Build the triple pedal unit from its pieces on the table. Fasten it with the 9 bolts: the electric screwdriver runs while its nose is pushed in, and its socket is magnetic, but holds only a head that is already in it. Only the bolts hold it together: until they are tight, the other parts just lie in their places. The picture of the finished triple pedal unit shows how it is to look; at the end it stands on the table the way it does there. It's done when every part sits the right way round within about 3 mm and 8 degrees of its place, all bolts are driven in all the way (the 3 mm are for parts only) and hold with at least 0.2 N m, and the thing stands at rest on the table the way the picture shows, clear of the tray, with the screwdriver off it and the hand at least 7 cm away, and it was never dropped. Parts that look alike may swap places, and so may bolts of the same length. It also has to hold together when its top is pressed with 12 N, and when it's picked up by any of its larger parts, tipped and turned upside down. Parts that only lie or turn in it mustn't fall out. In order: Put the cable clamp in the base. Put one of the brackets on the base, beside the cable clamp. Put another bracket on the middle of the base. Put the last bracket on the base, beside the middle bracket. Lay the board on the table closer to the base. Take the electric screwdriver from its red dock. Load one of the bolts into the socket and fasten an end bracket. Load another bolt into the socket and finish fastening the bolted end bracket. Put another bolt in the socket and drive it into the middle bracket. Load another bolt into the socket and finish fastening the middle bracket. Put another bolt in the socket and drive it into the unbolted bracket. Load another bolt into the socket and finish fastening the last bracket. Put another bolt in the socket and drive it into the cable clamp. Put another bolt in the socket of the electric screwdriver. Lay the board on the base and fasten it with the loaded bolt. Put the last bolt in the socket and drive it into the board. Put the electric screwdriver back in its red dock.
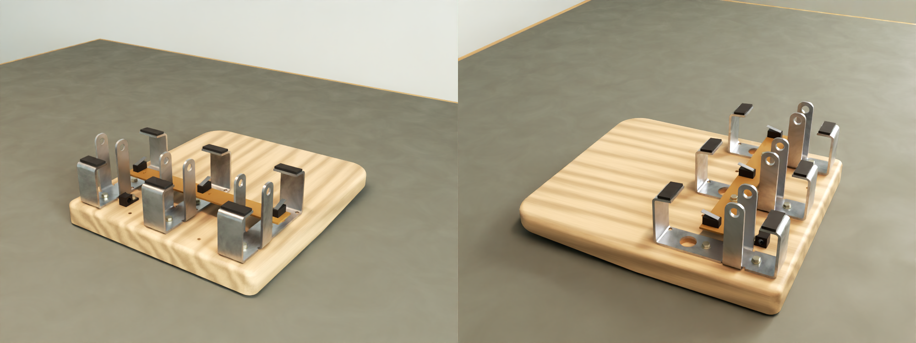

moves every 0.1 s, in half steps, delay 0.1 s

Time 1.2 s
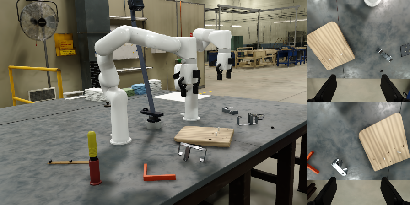C511 R541565611500600500572500569089e437497634 L604556687500600500572500569089e568500787

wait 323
R499502498500502500500 L502502499500498500500
R498508490500508500500 L511512500500488500500
R495518483501516502500 L524524501500474500500
R493528471501524502500 L541538501500456500500
R494536464503530501500 L553548498500444500500
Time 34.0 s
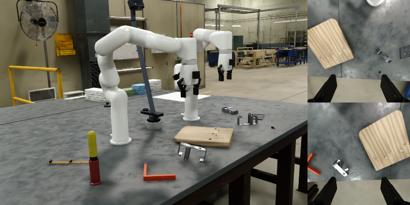C511 R541567609500600500576500565089e438497635 L607558687500600500565500576089e567500786

R491542456503534503500 L560556500500434500500
R490546454504538505500 L566558497500428500500
R487548447506540504500 L568562498500426500500
R488548444509540505500 L566562499499430498500
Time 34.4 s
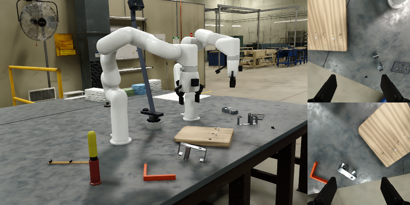C511 R539576600497600502589501545089e442496637 L619569687499600500524500597089e566498779

R488550442511542506500 L570562502499426498500
R488548449513538506483 L566562504497428499481
R487550445516538507500 L570562502497428499500
R488550449517534506461 L570562502499428498460
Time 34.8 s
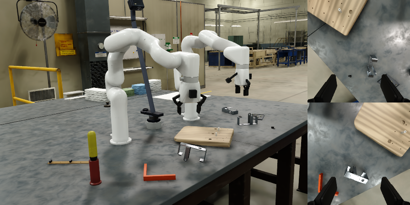C511 R536586589495599511599503517089e455497641 L633582687499600500471499596089e568496767

R488550449522532506500 L566562499499428498460
R487548447524532506460 L565560502499428498460
R491550450526530505460 L567558501499428498460
R491550450527528504500 L566558499499428498460
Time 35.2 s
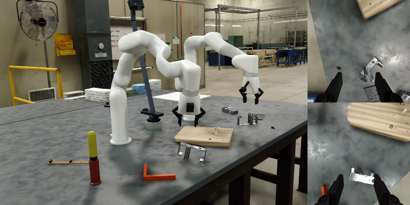C511 R534595579494597525600507495065e476503641 L646594688499600500431499572069e572497753

R488550449530526501500 L567560501500428500465
R488550449534524499500e557570417 L569560500499426498500
R487548451536520499500 L568560498499428498500
R494542457533516497500 L569556500499430498500e536544429
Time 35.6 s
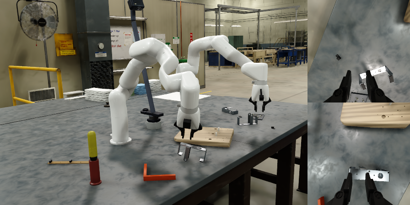C511 R532607567500588548596514476030e490516627 L662608688499600500402499520028e580502737

R492536458529512497500 L565554502497436499500
R495530465527510498500 L558550499497442499500
R495524472523508497500 L545538499500456500500
R496516478516506498500 L527524498500472500500
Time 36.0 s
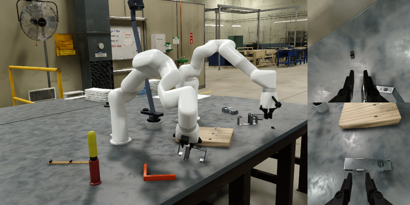C511 R530615558506575566594519471029e493531609 L676620688500600500404500471021e588512724

R497508488 L514510497499486498500
hold
hold
hold
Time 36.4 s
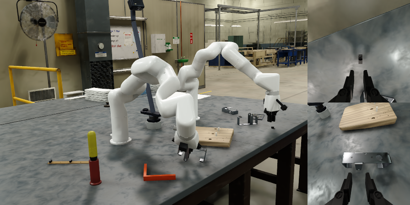C511 R530617555508570571593520470029e492537602 L680623688500600500409500459021e591515721

L500500500500500500500
hold
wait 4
R500500500502500499500
hold
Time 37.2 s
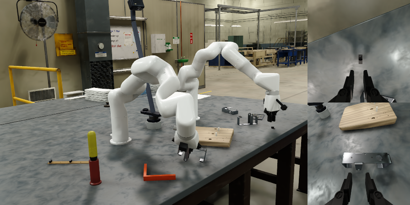C511 R530617555508570571593520470029e492537602 L680623688500600500409500459021e591515721

hold
hold
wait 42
L501506497
L500514494
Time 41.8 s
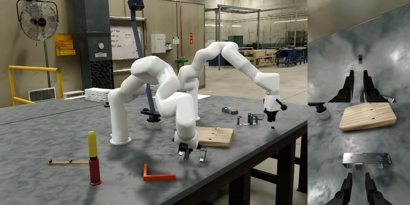C511 R530617555508569572593520470029e492537602 L680623688500600500409500459021e591515721

L500522489
L500528485
L500530489
L498530494
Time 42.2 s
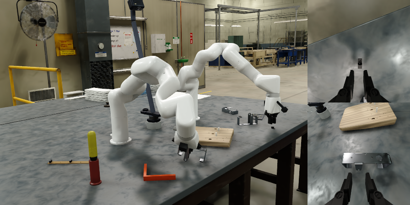C511 R530617555508569572593520470029e492537602 L681627686500600500409500459021e592517719

L502520499497500499500
L498514501
L500508500
L500508500
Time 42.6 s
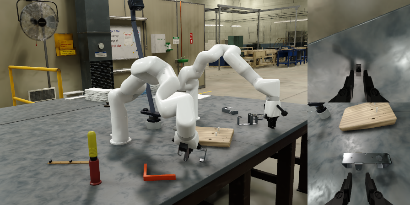C511 R530617555508569572593520470029e492537602 L680632685500600499409499459021e593519718

hold
hold
L500500500500500500479
hold
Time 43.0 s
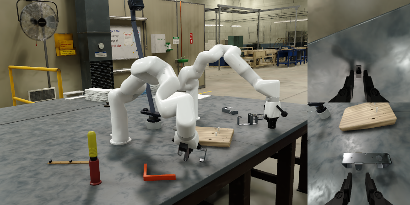C511 R530617555508569572593520470029e492537602 L680633685500600499409500459021e594520717

hold
hold
hold
hold
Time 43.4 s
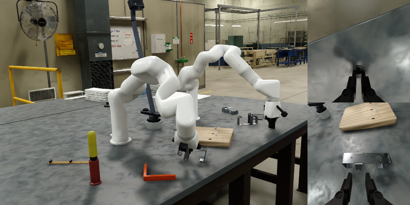C511 R530617555508569572593520470029e492537602 L680633685500600499409499459010e594520717

hold
hold
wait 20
L500486500
L497466499
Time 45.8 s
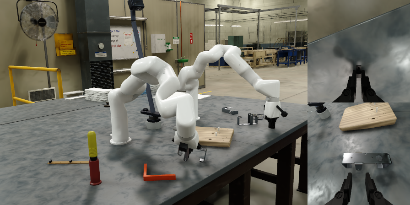C511 R530617555508569572593520470029e492537602 L680633685500600499409499459010e594520717

L485446489499510498500
L464440475500526500500
L442454458502544499500e461470516
L425476446503556501500
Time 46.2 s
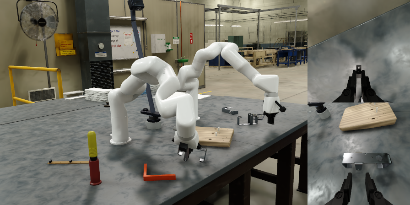C511 R530617555508569572593520470029e492537602 L676624683500600498406500467010e589514721

L413494438503564501500
L413496434500566500500
L412496436500564500500
L410498441501564502500
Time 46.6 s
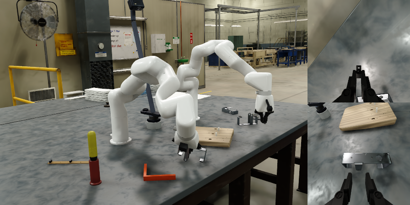C511 R530617555508569572593520470029e492537602 L660620670500600499401500511010e582510724

L409496439500566500500
L409496439500566500500
L408496436501566502500e474496495
L409494433501566502500
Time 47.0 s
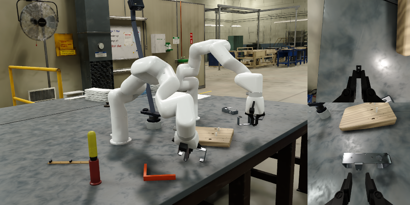C511 R530617555508569572593520470029e492537602 L641620658500600500417500555010e577507725

L410494437500566500500
L412494441500564500500
L413494440500564500500
L416496441500564500500
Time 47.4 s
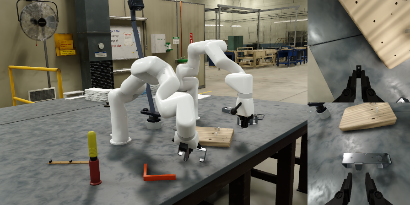C511 R530617555508569572593520470029e492537602 L622618644499600500452500588010e573507724

L413496438500566500500
L415494437500566500500
L419496444500562500500
L427500452500556500500
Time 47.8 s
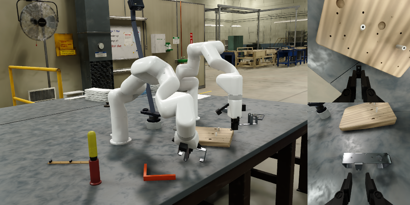C511 R530617555508569572593520470029e492537602 L604617631500600500499500600010e571509720

L441500461498544501500e486514480
L455500468498532501500
L480498482500518500500
L493498494
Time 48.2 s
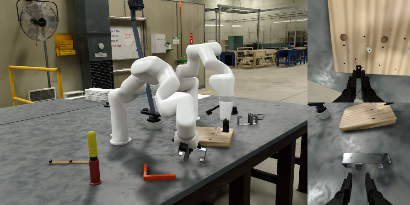C511 R530617555508569572593520470029e492537602 L591617622500600500532500595010e568512716

hold
hold
L500500500
hold
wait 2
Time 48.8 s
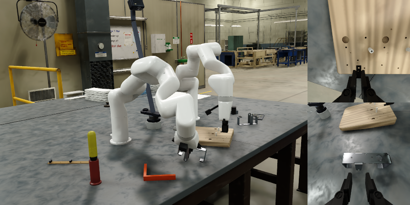C511 R530617555508569572593520470029e492537602 L590617621500600501535500594010e568512716

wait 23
L500504500
L499512498
L499522496
L499528496
L499528496499502498500
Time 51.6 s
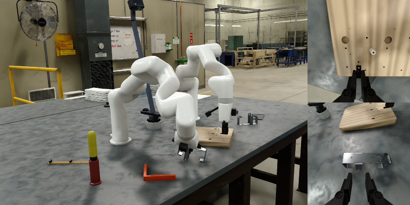C511 R530617555508569572593520470029e492537602 L590620621500600501535499594010e568513714

L500524500
L498518501
hold
hold
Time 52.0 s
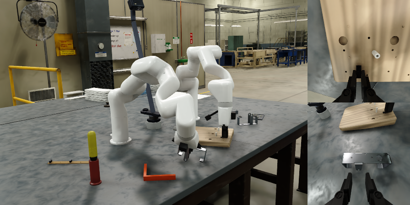C511 R530617555508569572593520470029e492537602 L590625621500600500535499594010e568515713

hold
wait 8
L500502500
hold
L501504502
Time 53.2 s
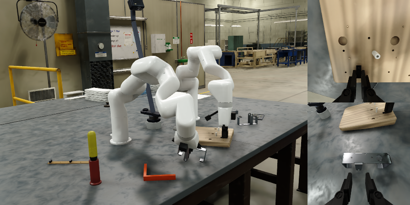C511 R530617555508569572593520470029e492537602 L590625621500600500535499594010e568515712

L501504502
hold
L500502500
hold
hold
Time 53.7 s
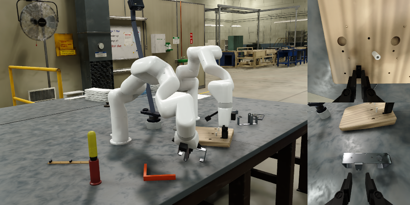C511 R530617555508569572593520470029e492537602 L590625621500600500535499594010e569515712

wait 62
L500500500500500500515
L500500500500500500507
hold
hold
R501500502 L500494500
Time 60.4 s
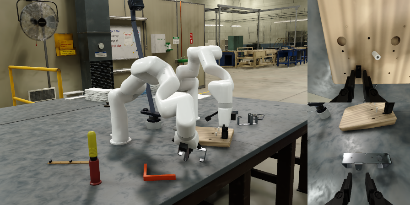C511 R530617555508569572593520470029e492537602 L590626621500600501535499594017e569515712

R501506508 L500480500
R501512514 L501460502500498500500
R503520523 L502444506500496500500
R503524525 L507440519501488497500
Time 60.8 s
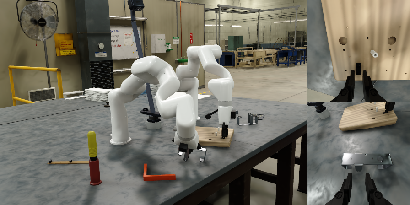C511 R530619557508569572593520470029e492536603 L590621621500600500535499594017e568514714

R503524525 L519456553501468493500
R503522523 L532474584501452491500
R504518520 L540484600502442488500
R504518520 L541480598501440487500
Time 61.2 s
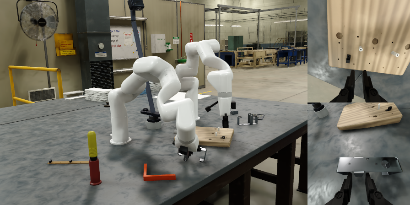C511 R531624562508569572593520470029e494535606 L593612632504600501514498599017e567506724

R502514516 L537482597502442488500
R500510511500500500470 L539480598502442488500
R500506504 L536482600502440488500
Re507504506 L535484602504440488500
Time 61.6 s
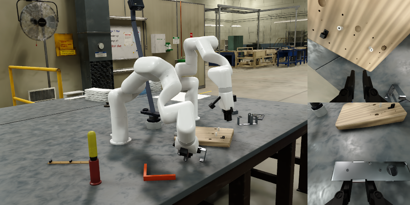C511 R531627565508569572593520470029e495534608 L602608652512599505471498596017e566499740

L537488604506440489500
L540490600506440489500
L540492600507440491500
L541492602510440492500
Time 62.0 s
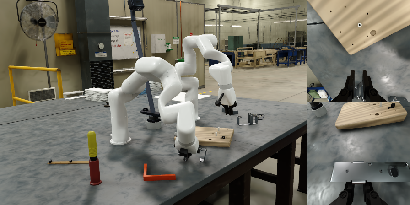C511 R531627566508569572593520470018e496535608 L609605674516598514433500574017e567496754

L542494600510440494500
L543496597513438495500
L549498597513438495500
L553496595513438495503
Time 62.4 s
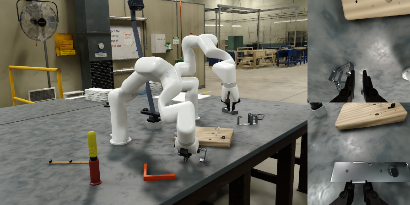C511 R531627566508569572593520470018e496535608 L618604695511596527407500537017e567496763

L556498596514438497500
L552500593513438499505
L551502594513440501500
L546504594512444502500
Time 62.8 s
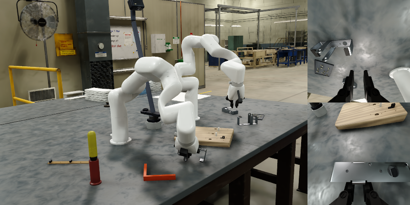C511 R531627566508569572593520470018e496535608 L629604716498593537400501493023e568496763

L543504597512444502500
L541504602512442504504
L533504599510444504500
L526506602509444507500
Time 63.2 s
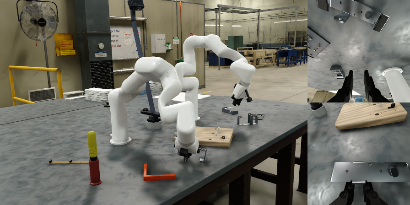C511 R531627566508569572593520470018e496535608 L638604736480589540412501452027e571496760

L520510604509442507500
L513512603509442507500
L515514602507442508500e548516457
L519516600506442510504
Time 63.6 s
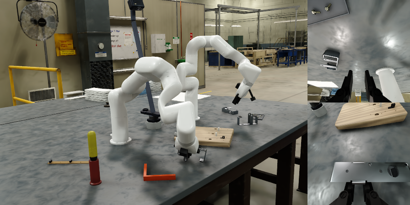C511 R531627566508569572593520470018e496535608 L642606758459585533439502420027e578498755

L525518600506440510500
L527518599504440511500
L528522601503438512497
L529524594500440511500
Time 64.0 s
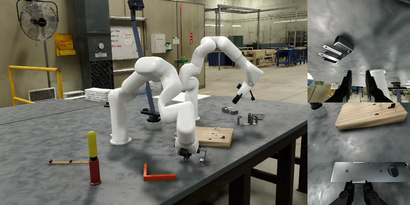C511 R531627566508569572593520470018e496535608 L647610780442580515479503402031e595506744

L532522595500440511500
L532518591500442511500
L530520585497448510500
L528520575497454510500
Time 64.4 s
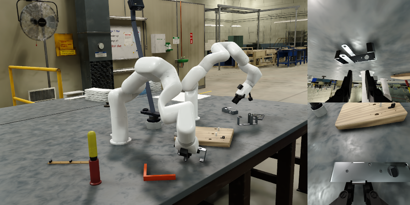C511 R531627566508569572593520470018e496535608 L654614799435575488522503403028e617521751

L519518557499464507500
L514512535497476503500
L507506517498488501500
L502502506
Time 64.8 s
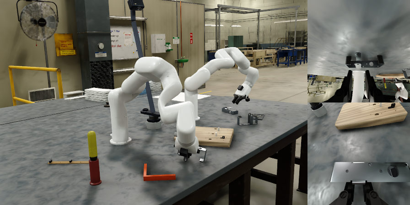C511 R531627566508569572593520470018e496535608 L658618812437571470547504412028e627533765

hold
hold
hold
hold
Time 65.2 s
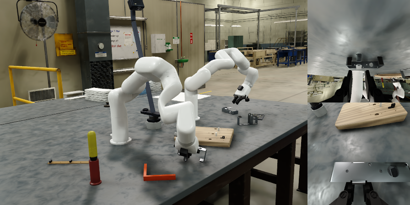C511 R531627566508569572593520470018e496535608 L658618813437571468548503412028e627534766

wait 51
R500496500
R500480500
R500456500498500501500
R502428506494496502500
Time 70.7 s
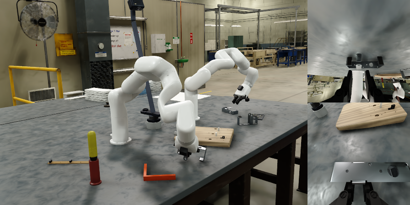C511 R531625566508569572593520470018e495534609 L658618812437571468548503412028e627534766

R504416516489490504500
R508422531475482508500e493436574
R509442538461480511500
R513470538451482513500
